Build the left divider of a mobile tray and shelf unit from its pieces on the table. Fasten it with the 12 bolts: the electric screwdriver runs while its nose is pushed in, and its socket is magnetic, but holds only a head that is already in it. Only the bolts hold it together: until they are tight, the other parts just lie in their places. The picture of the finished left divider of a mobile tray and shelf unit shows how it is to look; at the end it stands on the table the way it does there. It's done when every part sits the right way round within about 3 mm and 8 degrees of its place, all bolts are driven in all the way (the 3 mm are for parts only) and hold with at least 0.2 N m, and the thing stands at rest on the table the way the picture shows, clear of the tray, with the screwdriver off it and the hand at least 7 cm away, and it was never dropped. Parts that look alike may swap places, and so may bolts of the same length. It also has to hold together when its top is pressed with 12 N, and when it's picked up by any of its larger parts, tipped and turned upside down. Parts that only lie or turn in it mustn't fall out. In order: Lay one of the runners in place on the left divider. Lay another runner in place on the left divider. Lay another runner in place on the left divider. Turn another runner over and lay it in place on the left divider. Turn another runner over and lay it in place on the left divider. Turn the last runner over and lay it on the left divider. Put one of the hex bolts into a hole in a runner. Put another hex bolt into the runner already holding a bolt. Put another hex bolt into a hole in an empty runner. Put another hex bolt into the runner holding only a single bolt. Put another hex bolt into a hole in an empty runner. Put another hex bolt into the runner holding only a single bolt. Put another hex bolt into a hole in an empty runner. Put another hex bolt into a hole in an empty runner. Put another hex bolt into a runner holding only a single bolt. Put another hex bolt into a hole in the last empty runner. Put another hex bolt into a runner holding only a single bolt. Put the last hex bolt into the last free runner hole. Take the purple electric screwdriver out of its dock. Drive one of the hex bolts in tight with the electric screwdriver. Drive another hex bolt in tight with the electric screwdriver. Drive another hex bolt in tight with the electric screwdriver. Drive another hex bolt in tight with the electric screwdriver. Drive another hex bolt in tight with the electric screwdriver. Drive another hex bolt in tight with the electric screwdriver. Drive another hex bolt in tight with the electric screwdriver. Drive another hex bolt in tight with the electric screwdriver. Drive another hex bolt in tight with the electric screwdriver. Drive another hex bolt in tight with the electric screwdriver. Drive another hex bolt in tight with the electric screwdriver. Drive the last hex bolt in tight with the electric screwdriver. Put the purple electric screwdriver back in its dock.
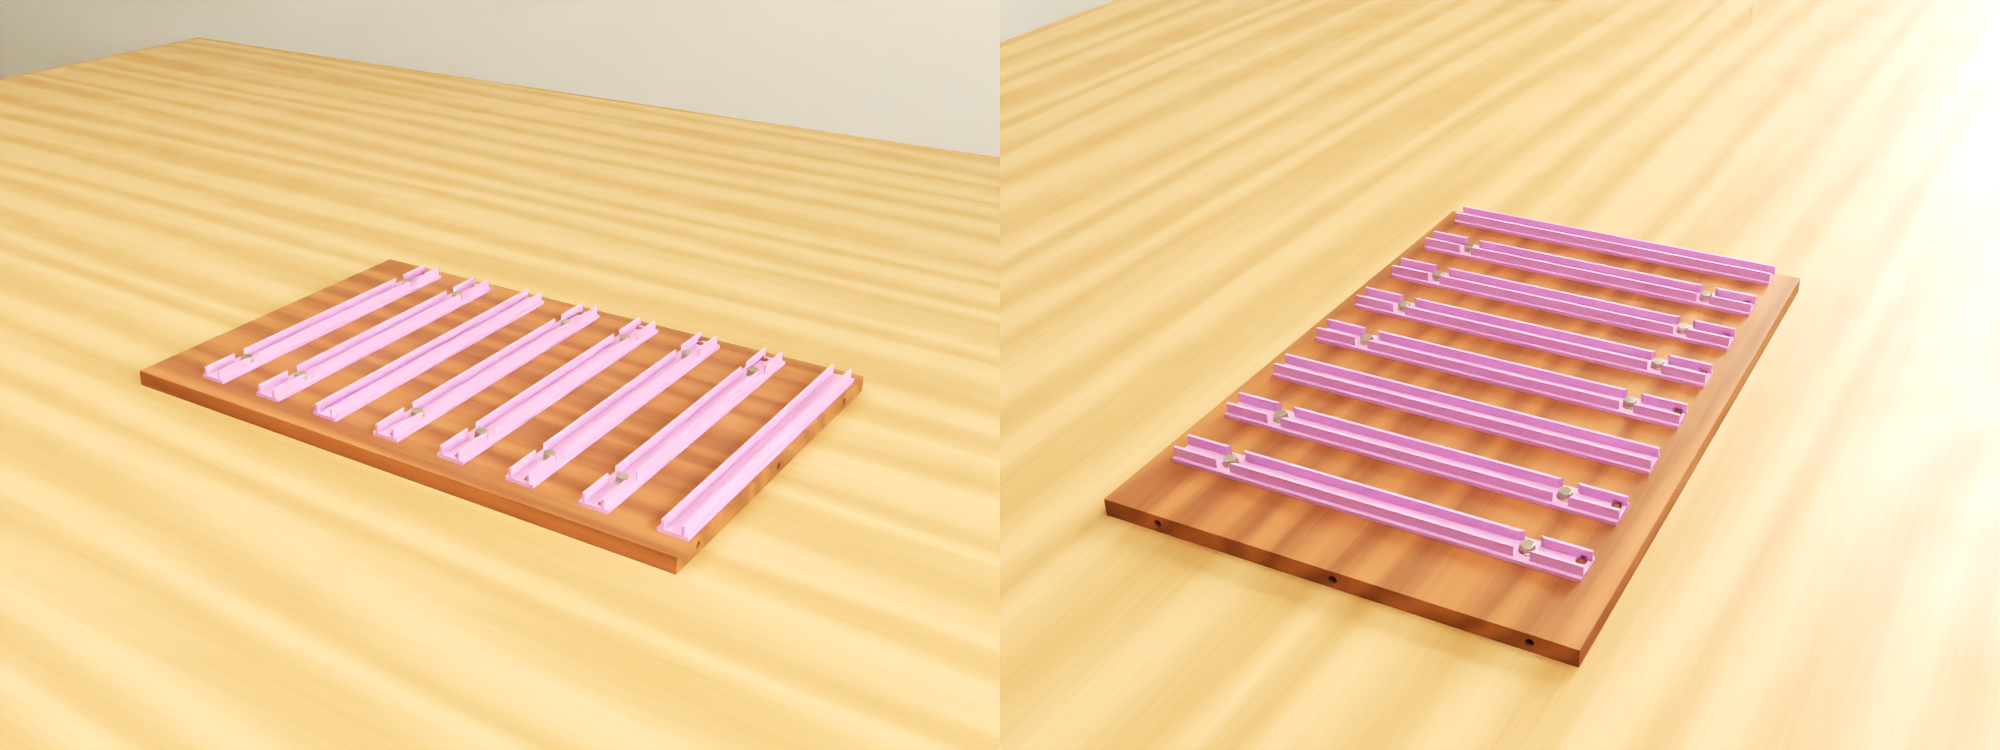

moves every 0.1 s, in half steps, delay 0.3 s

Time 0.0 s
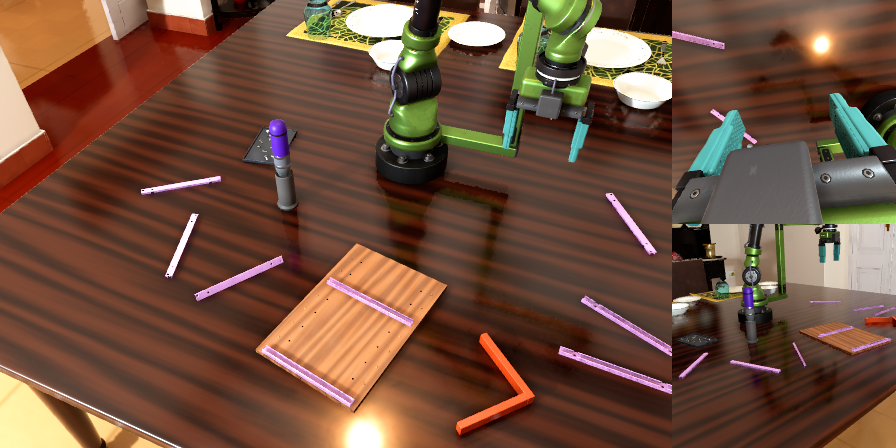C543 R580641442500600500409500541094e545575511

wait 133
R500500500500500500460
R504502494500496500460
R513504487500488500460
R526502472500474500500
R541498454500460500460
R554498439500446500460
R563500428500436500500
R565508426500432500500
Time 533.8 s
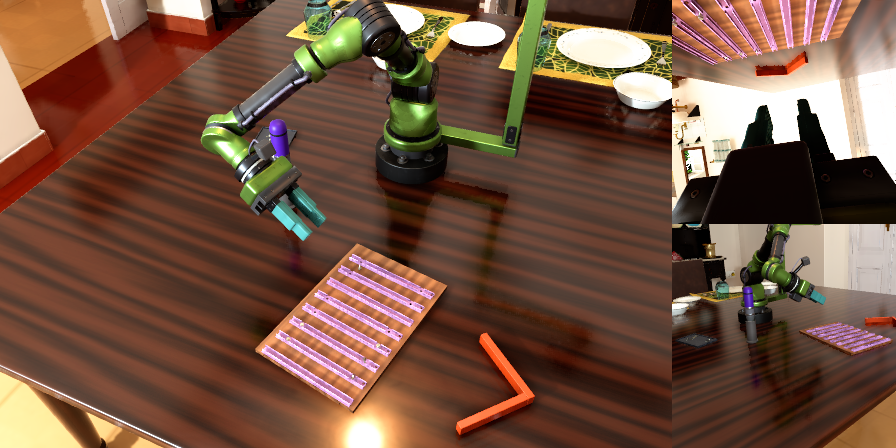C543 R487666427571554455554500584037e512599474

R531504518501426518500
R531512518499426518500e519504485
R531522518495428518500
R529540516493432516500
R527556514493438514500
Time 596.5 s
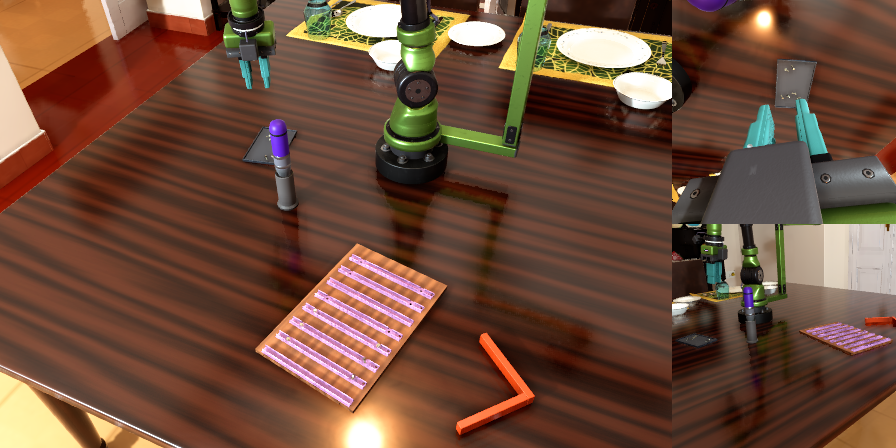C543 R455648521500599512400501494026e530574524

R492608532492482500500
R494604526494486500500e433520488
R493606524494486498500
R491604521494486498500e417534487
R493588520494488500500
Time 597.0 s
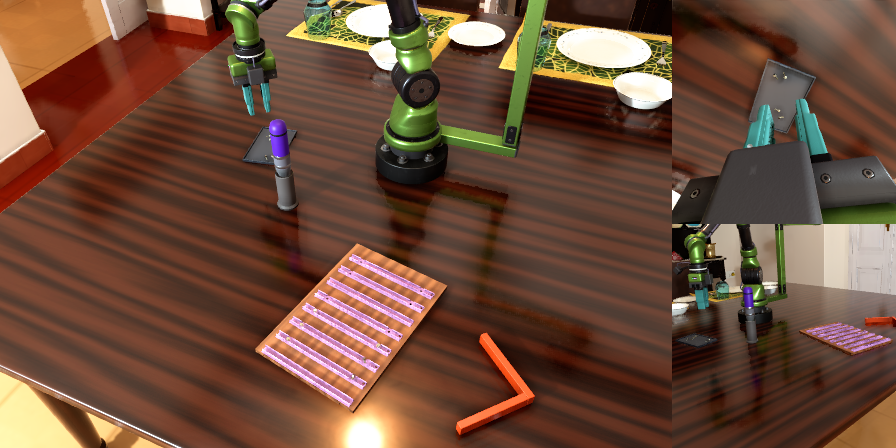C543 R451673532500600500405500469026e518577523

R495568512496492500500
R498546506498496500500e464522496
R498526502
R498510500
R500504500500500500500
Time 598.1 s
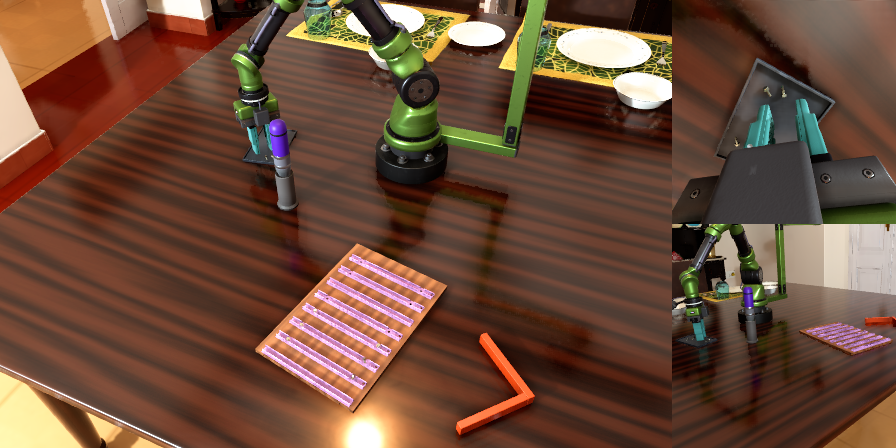C543 R449701538503600494409500458026e496587520

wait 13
R500500500500500500490
R500506498
R498512496
R498514496
R498514498
R500512500
R500510500
R500506498
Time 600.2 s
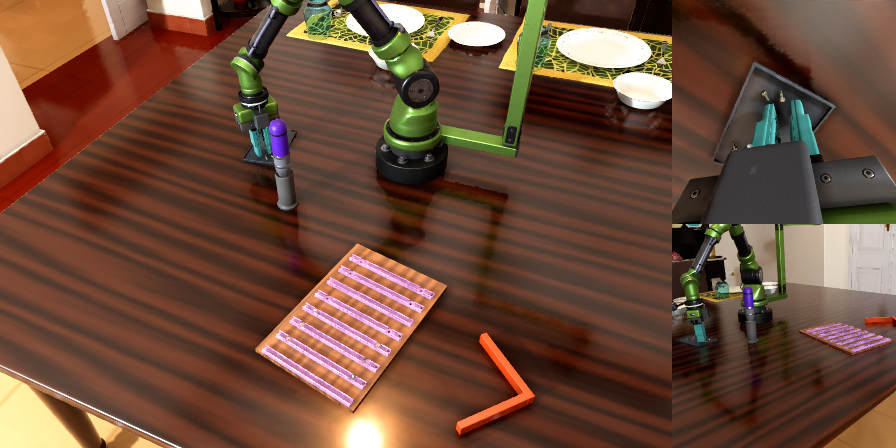C543 R449703537503600494409500458016e494587520

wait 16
R500502498500500500494
R500500498
hold
hold
hold
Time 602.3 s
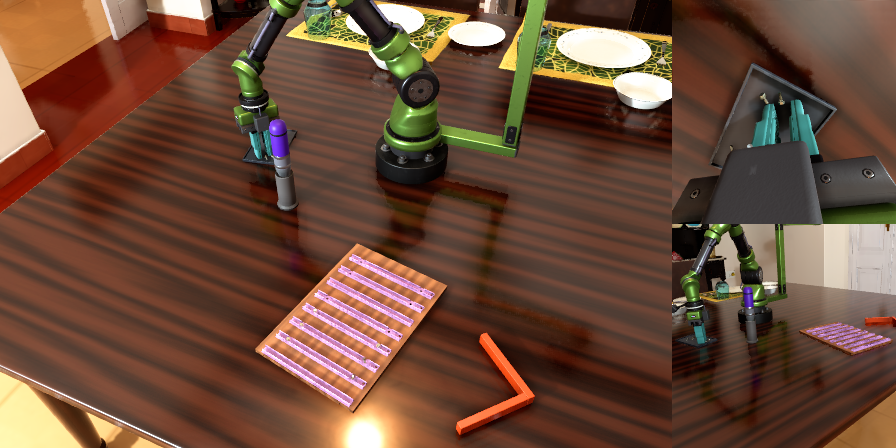C543 R449705537502600495409500458016e493588520

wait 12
R500500502
R500498502
R500498502
hold
hold
hold
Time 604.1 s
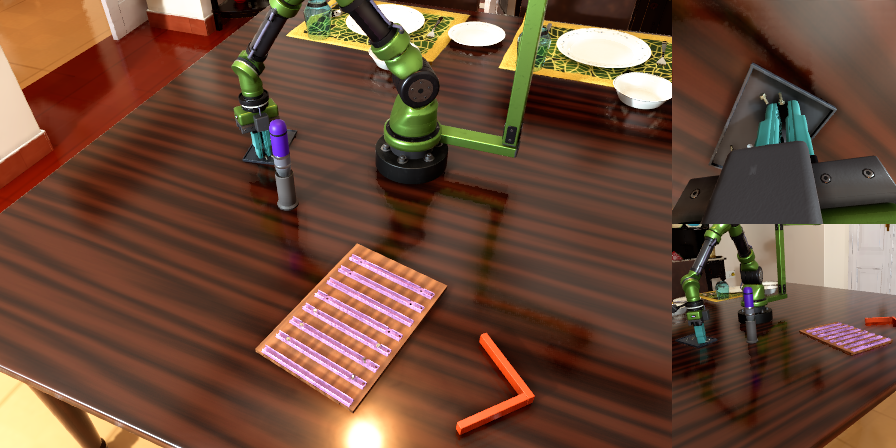C543 R449705537503600495409500458010e494588520

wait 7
R500500500500500500497
hold
hold
hold
R500500500500500500509
R500500500500500500497
hold
hold
R500500500500500500497
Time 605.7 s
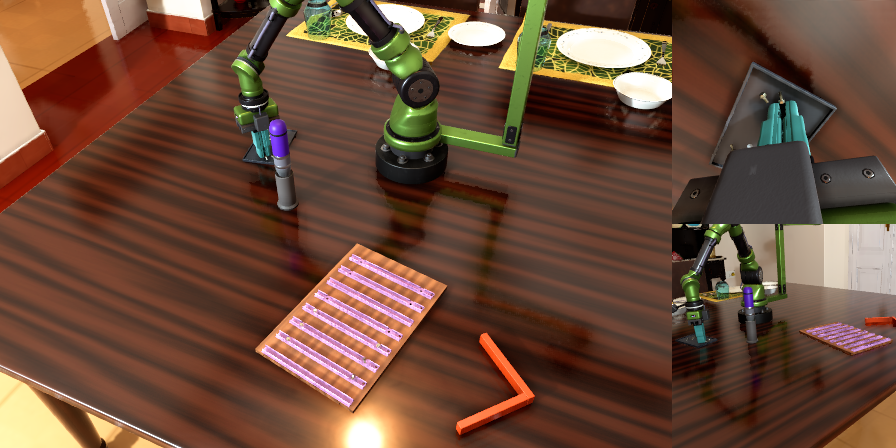C543 R449704537503600495409500458006e494588520

hold
hold
hold
R500500500500500500509
hold
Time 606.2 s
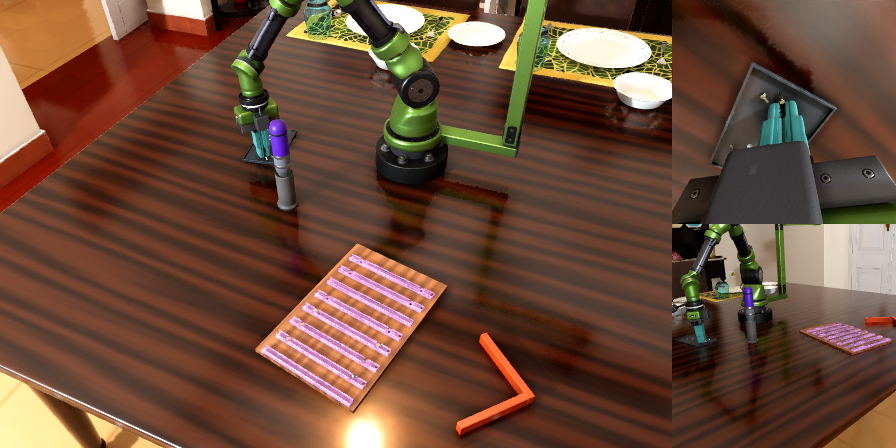C543 R449704537503600495409500458005e494588520

R500500500500500500509
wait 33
R500498500500500500504
R500492500
R500478498
R500460496502496500500
R503438490504494502500
R507416486504492502500
R509404479504492502500
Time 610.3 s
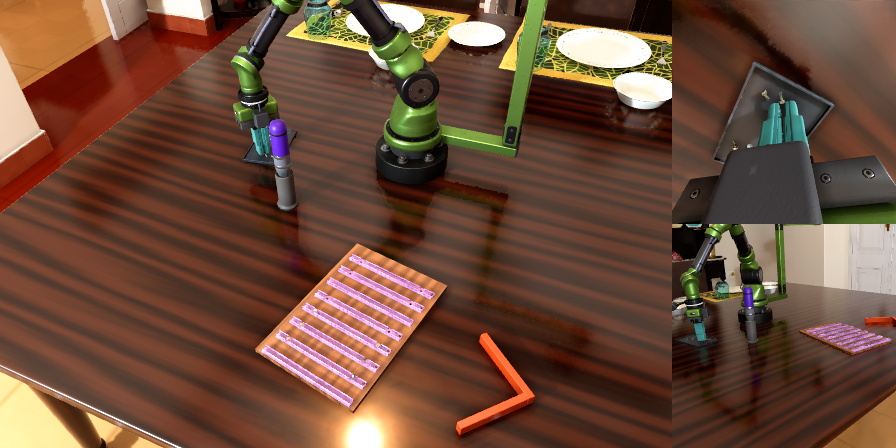C543 R449701537502600495409500458006e495587520

R510404475506490502500
R512404473506490500500
R514400473506490500500
R514398471506488502500
R514402465508484504500
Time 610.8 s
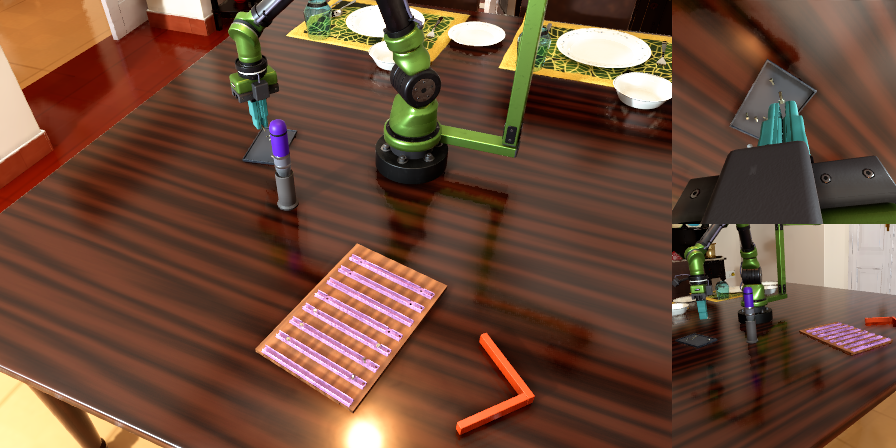C543 R451678532500600500413500450005e513578519

R513406455510482507500
R515416445511478509500
R522430433513474509500
R529446424513468511500
R535464416515464515500
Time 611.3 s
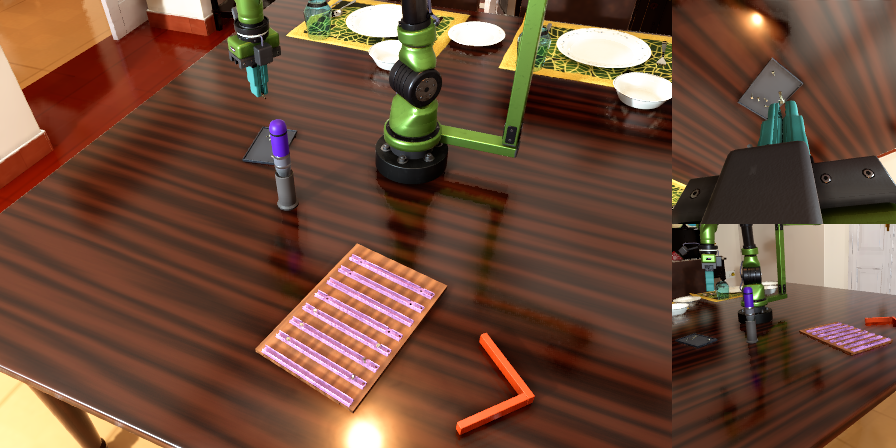C543 R454652522495600507421500439005e531574524

R540482410515462519500
R540492404513460519500
R540496402513460521500
R540498402511460523500
R540498404509458523500
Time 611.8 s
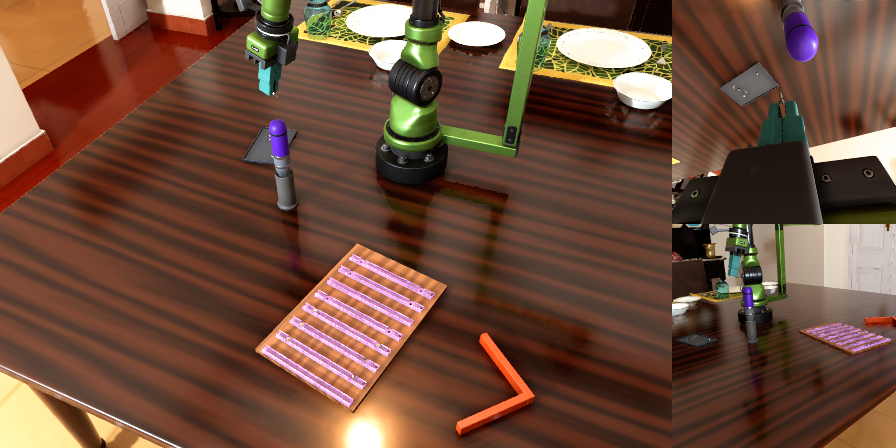C543 R463641501477596516443500418005e542574530

R542498402507458522500
R550498399506458524500
R555500397504458526500
R552506399502458526500
R548512403499458524500
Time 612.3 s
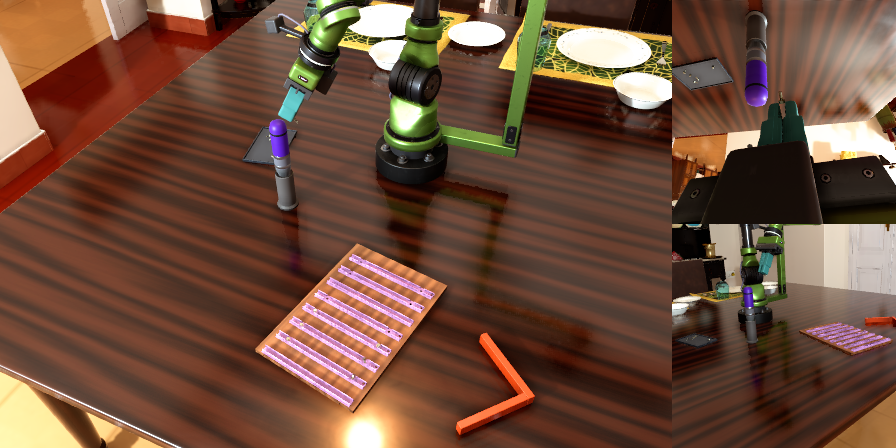C543 R474641475452587511478500402005e545574531

R548522407497460524500
R548532411497460524500
R543542415495462522500
R539552416495464522500
R539558418493464520500
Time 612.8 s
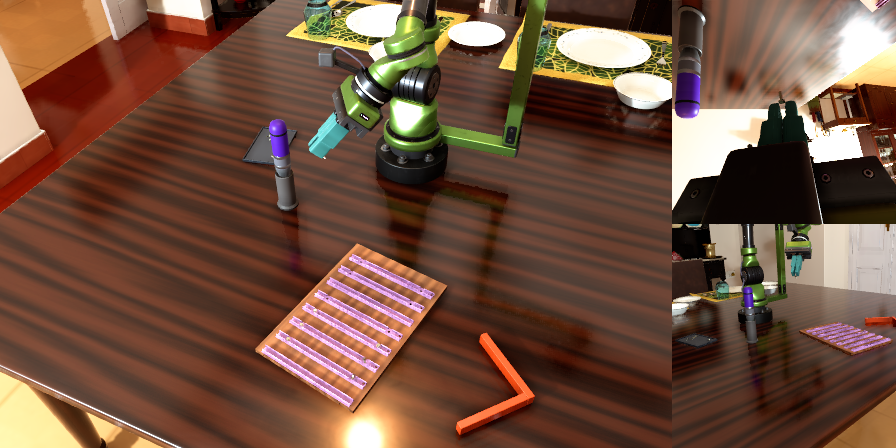C543 R488644449432573489516500401005e542574527

R541560420491466519500
R541562424491468517500
R539566428489468515500
R536568430489468515500
R534572432489470515500
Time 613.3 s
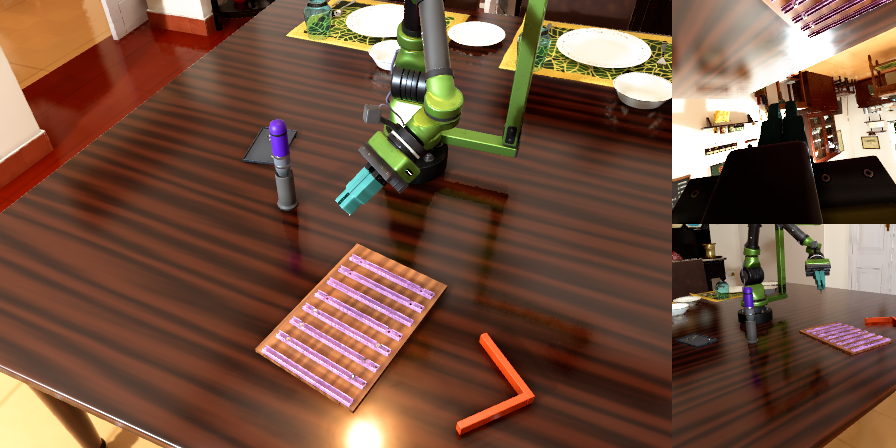C543 R499658427428558462547500411005e535575511

R532574436489472513500
R528578442487474513500
R527582446487474511500
R525578451489478509500e497572416
R519564459492482507500
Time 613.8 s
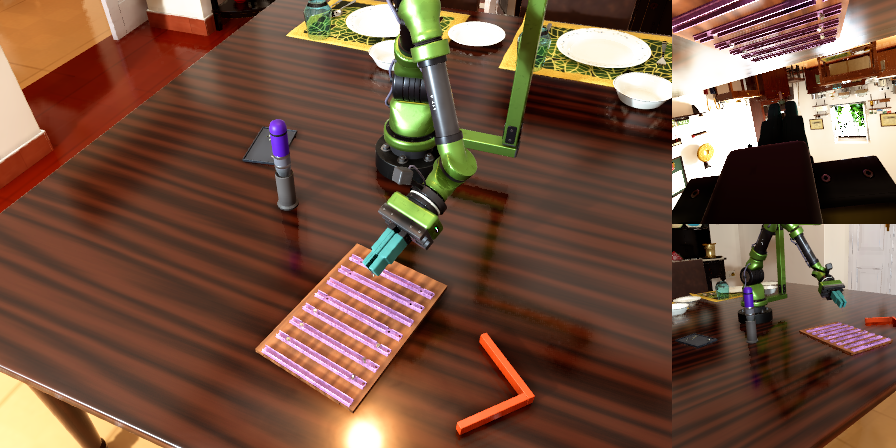C543 R510677409435544438569500428005e530585485

R512548471494486506500
R505532484496492504500
R500516494
R498506498
hold
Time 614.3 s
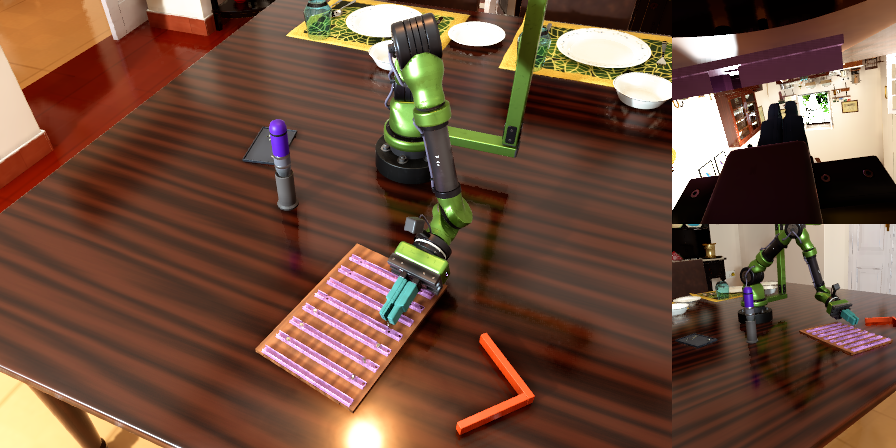C543 R515694398444534424580500441005e530602465

hold
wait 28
R500502500
R500504502
R500506502
hold
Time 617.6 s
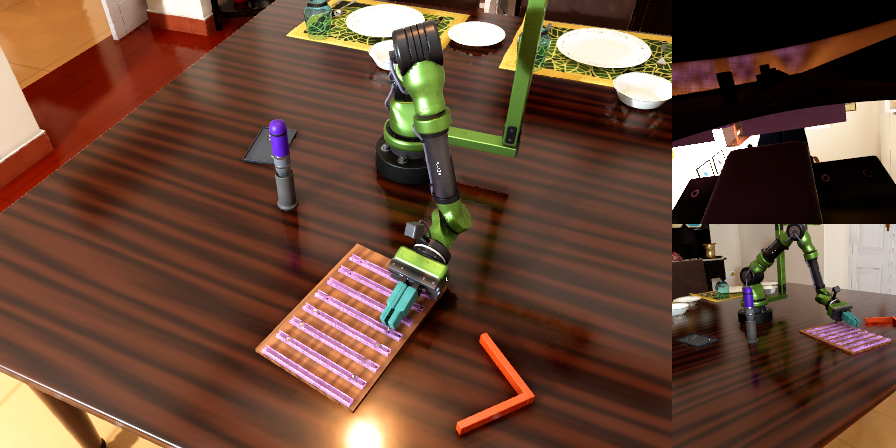C543 R515696398444533424581500441005e530604464

R500504500
R500506500
R500506500
R502506500
hold
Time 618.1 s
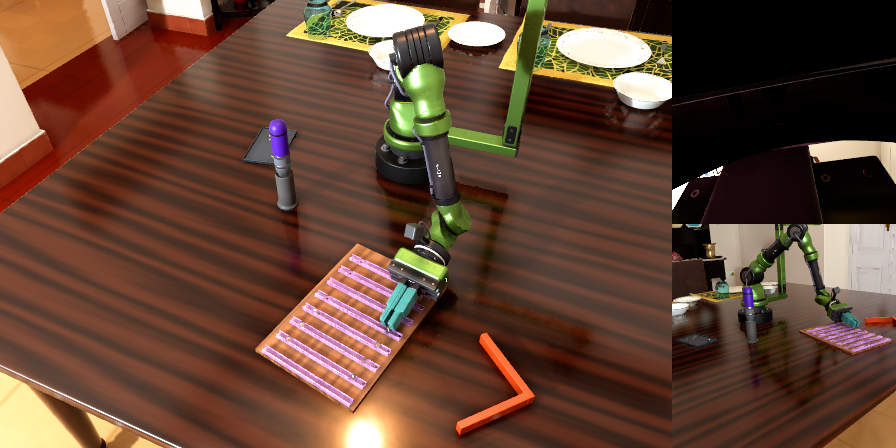C543 R515697398444533424581500441005e531605463

R500502500
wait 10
R500502500
R500504500
R498506500
R498506500
